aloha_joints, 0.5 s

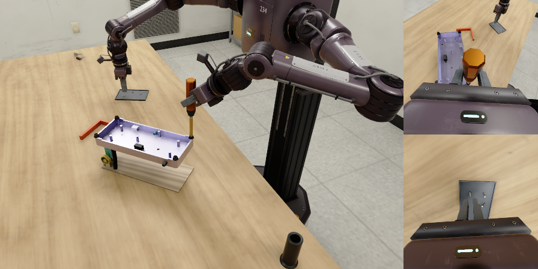R joints 84 50 -110 58 -67 10 -61, 545 -449 47, 0 0 -100, -33 -94 0, 10. L joints 33 78 -28 130 -52 8 77, 450 145 282, 38 -67 -64, -87 -49 -1, 29. Torso joints 726. Base. Camera 757 924 782, -33 -73 -60, -91 41 0
[0.568, 1.360, -0.485, 2.276, -0.902, 0.132, 1.351, 0.27, 1.468, 0.876, -1.923, 1.004, -1.164, 0.166, -1.056, 0.09, 0.726, 0.000, 0.000, 0.000]

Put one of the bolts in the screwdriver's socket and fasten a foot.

[0.561, 1.354, -0.492, 2.270, -0.898, 0.129, 1.344, 0.18, 1.468, 0.874, -1.924, 1.002, -1.164, 0.167, -1.057, 0.09, 0.725, 0.000, 0.000, 0.000]
